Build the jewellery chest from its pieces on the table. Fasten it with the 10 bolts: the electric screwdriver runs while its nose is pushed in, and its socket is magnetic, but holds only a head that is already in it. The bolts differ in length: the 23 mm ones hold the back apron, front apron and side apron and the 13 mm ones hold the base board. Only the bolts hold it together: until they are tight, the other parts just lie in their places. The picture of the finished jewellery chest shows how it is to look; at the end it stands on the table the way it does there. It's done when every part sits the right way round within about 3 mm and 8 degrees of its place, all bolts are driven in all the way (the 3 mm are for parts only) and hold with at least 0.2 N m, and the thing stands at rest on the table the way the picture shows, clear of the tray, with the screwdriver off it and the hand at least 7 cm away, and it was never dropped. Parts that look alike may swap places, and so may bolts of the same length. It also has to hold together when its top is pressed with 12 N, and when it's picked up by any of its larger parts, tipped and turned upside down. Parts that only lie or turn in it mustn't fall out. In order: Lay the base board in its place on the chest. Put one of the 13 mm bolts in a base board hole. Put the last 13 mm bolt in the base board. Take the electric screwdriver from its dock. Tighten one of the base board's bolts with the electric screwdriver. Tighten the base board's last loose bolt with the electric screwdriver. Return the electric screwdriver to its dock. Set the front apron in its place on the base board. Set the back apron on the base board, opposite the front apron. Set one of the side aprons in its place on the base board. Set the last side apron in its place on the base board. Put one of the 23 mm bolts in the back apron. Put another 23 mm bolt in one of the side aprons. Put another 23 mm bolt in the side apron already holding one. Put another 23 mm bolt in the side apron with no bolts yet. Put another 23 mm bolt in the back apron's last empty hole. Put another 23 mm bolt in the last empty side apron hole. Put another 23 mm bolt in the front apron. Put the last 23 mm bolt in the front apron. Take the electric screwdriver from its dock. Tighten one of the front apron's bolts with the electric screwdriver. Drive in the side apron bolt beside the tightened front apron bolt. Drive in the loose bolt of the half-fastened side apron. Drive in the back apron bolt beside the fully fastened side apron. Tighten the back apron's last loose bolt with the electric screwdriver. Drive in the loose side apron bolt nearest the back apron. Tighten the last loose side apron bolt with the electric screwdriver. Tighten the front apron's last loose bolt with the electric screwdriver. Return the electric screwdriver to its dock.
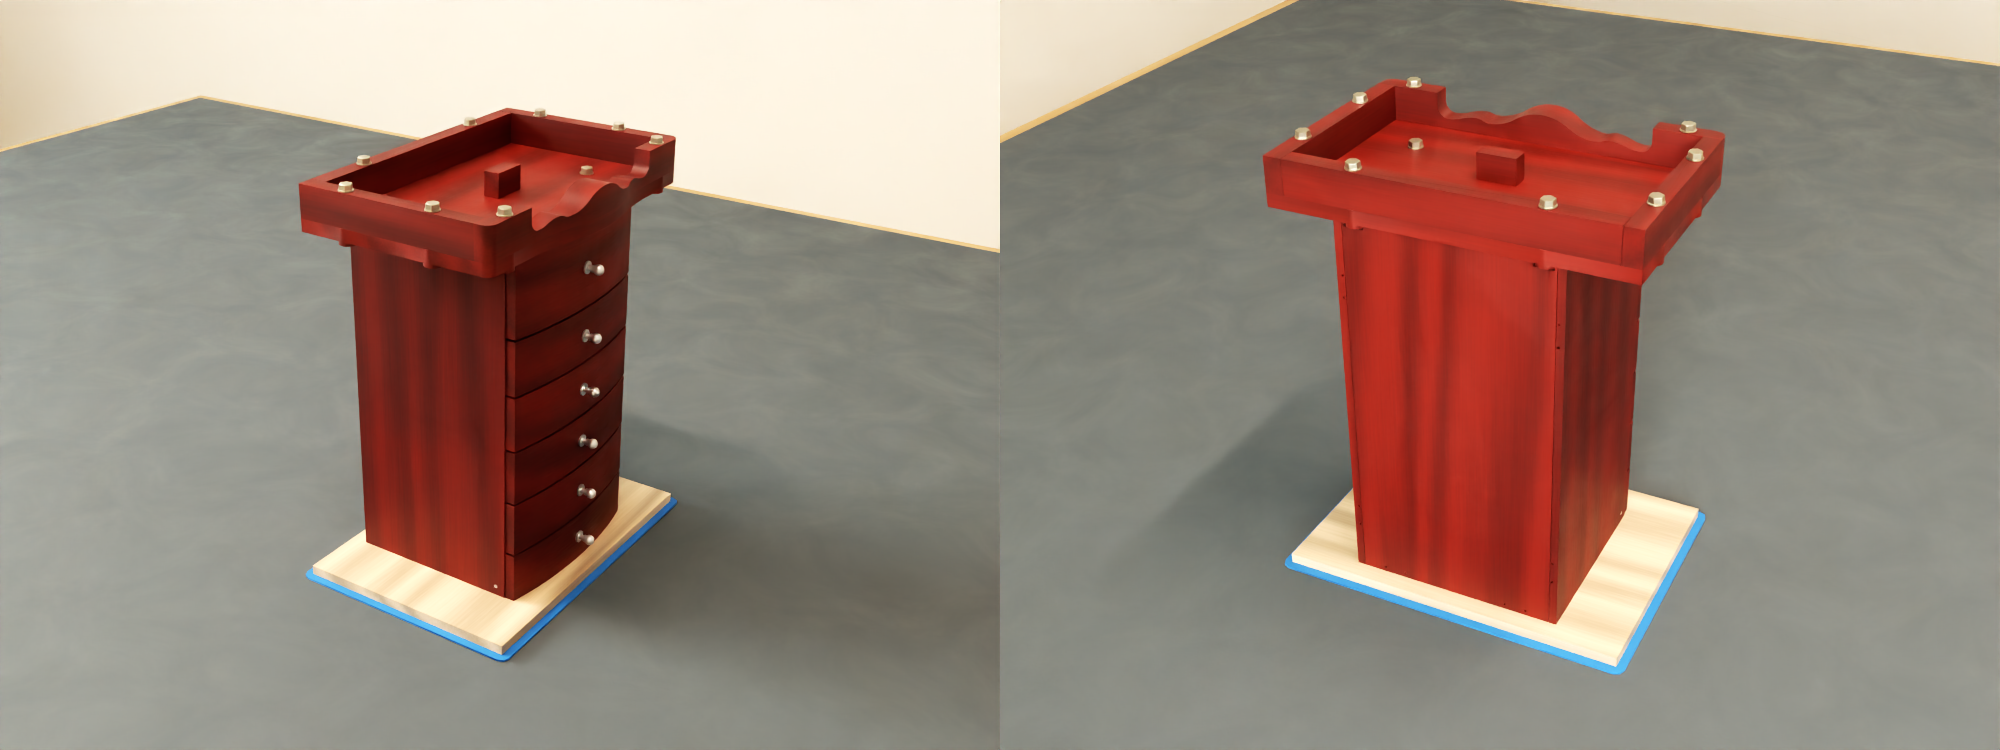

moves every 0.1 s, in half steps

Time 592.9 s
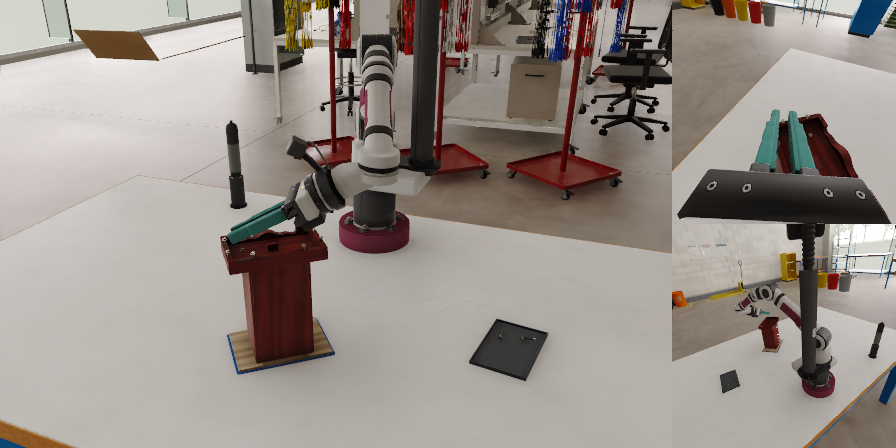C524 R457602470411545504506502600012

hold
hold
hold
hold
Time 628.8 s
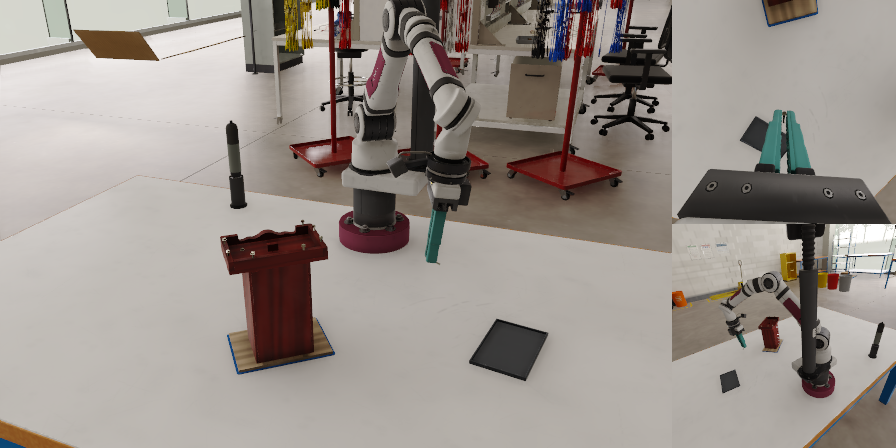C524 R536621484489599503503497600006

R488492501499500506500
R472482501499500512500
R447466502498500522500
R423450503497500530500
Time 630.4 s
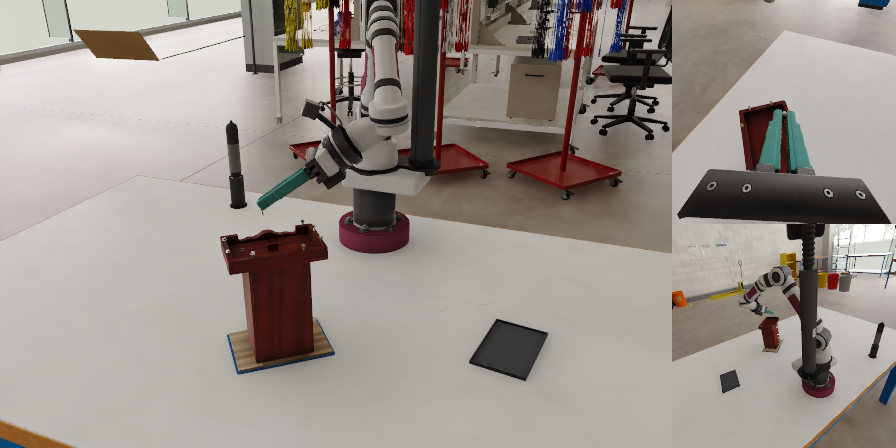C524 R466596488418557501506506600006

R423518505502502522500
R439520505500502516500
R459524504501500510500
R476528501501500506500
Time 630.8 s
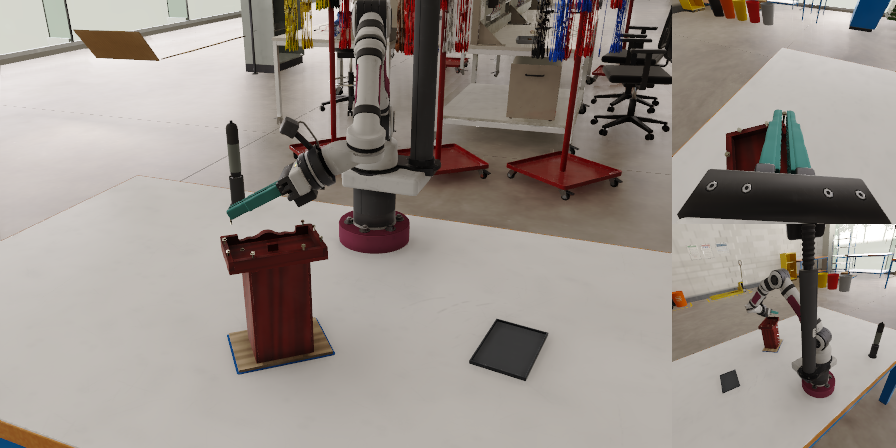C524 R453601489411546502506506600006

R490524501
R496518500
R500510500
hold
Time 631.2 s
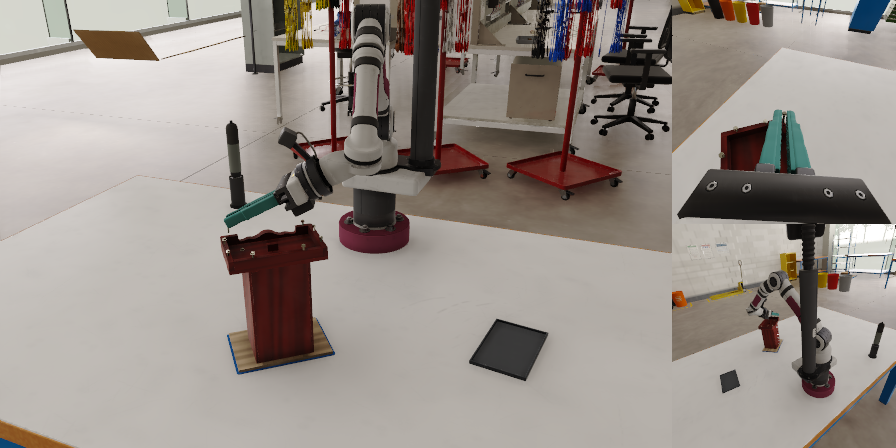C524 R452604489411545503506506600006

hold
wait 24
R502502500
R502506500
R500510500
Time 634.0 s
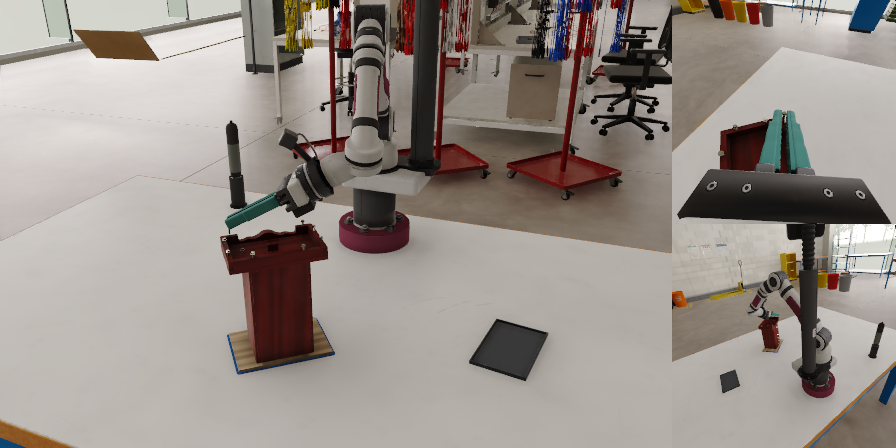C524 R452605489411545503506506600006

R500510500
R500508500
hold
hold
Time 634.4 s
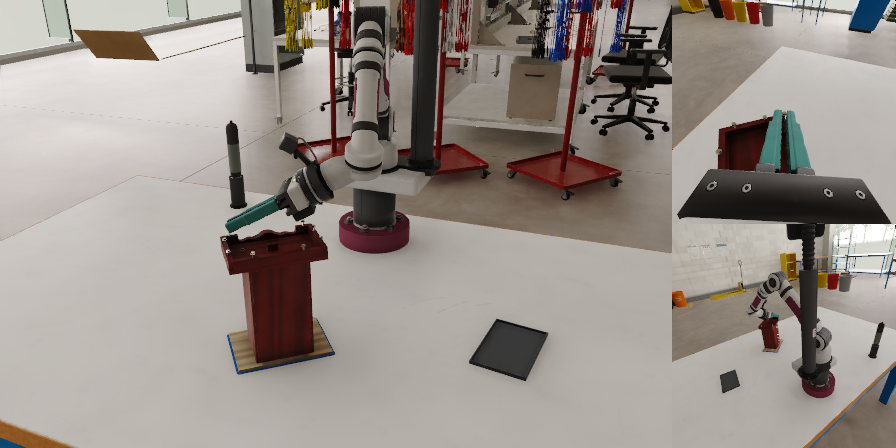C524 R452606489411546503506506600006

hold
hold
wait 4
R500502500
R500506500
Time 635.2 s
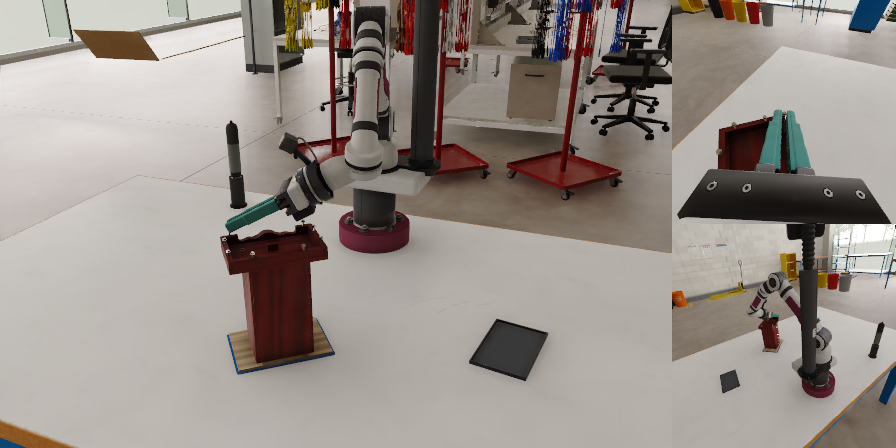C524 R452606489411546503506506600006

R500508500
R500508500500500500515
R500506500500500500506
hold
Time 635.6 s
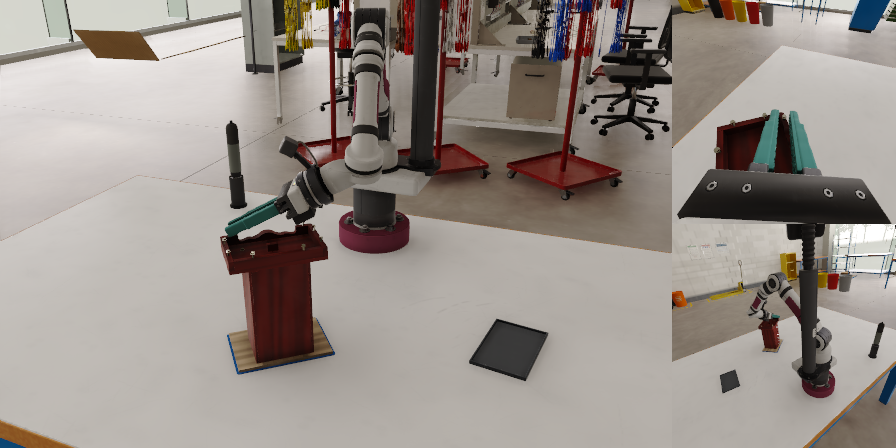C524 R452608489411545503506506600021

hold
hold
hold
hold
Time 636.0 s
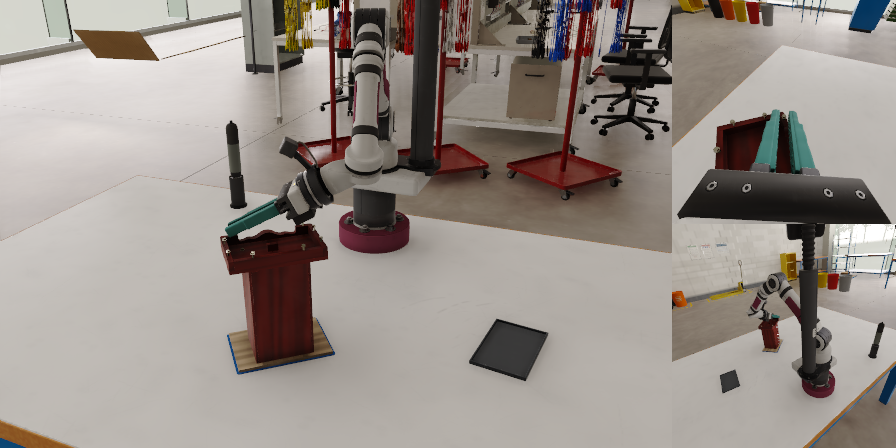C524 R452608489411545503506506600012

R502496500
R506492501
R510486501
R510478501
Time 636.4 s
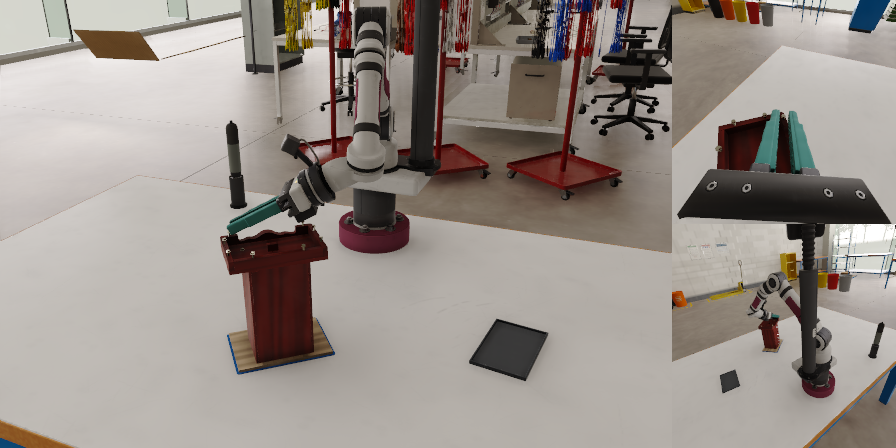C524 R453606489411545503506506600012

R508474499
R502476500
R500482500
hold
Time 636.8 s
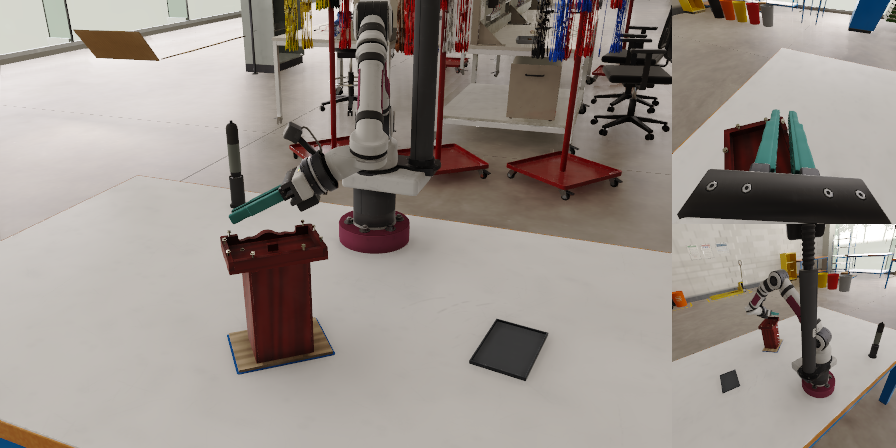C524 R454602489411546503506506600012

hold
hold
hold
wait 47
R500496502
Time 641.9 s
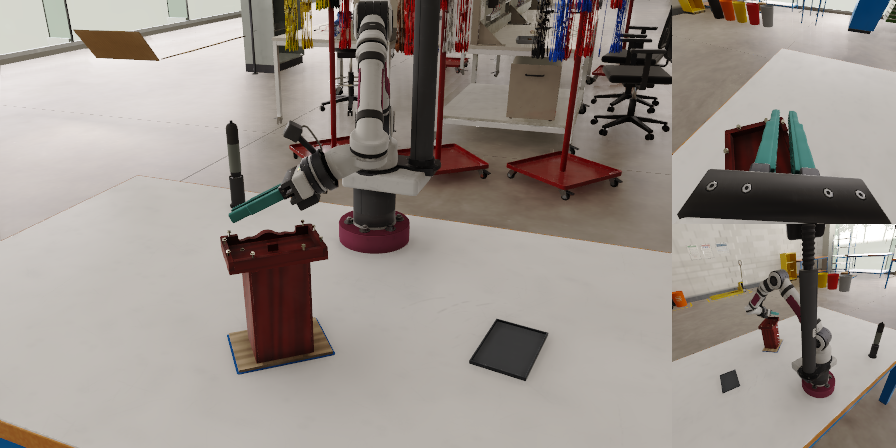C524 R454601489411545503506506600012

R502488504500498496500
R506484515503494488505
R513486532507486473500
R521494549511478459500
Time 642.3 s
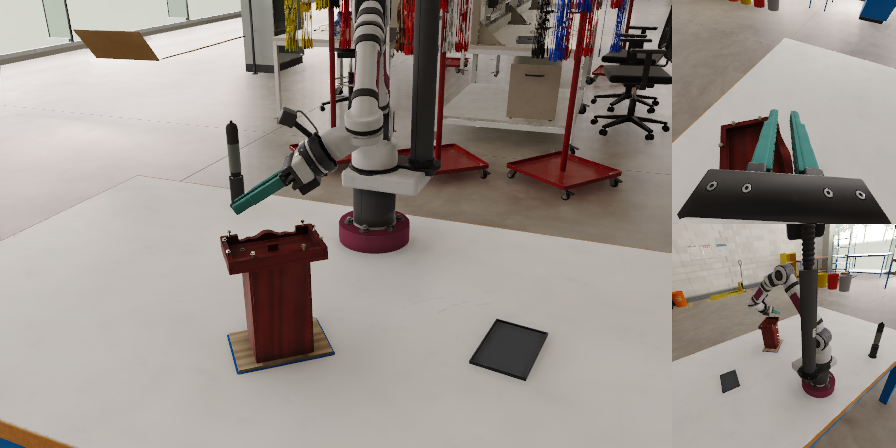C524 R456599493417556498499502600017

R527504563512470449500
R531512568512468447503
R531512566510468451500
R528510555505474458500
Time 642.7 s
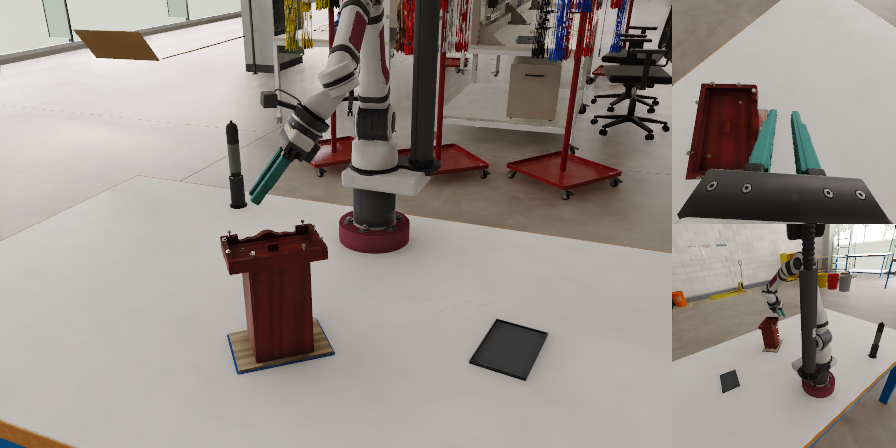C524 R461600507443581487477499597020

R520508538501482472500
R512506521502490484500
hold
hold
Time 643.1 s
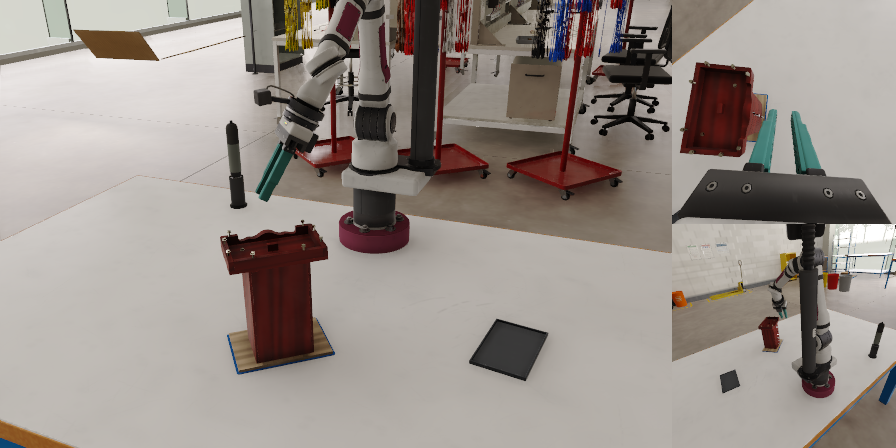C524 R463601511452586484471501596020

hold
hold
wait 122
R500494504
R497486510500502500503
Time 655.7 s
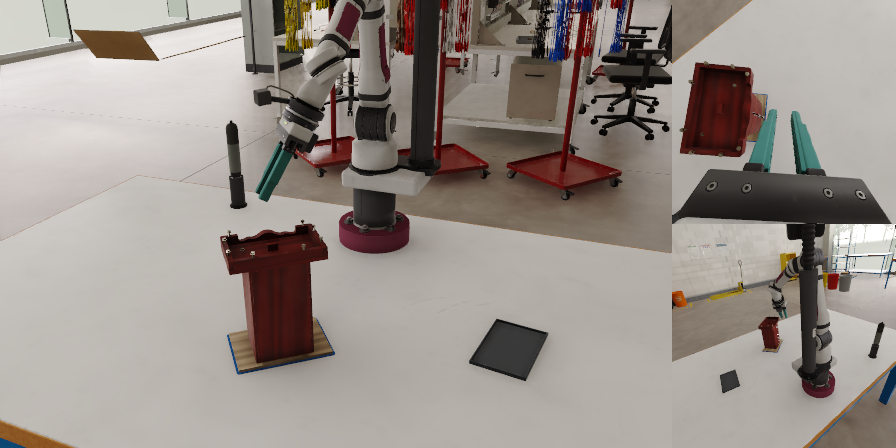C524 R463601511452586485471501596020

R491488529504510502500
R482496554507522507507
R475510582509532509500
R471522599511538511503
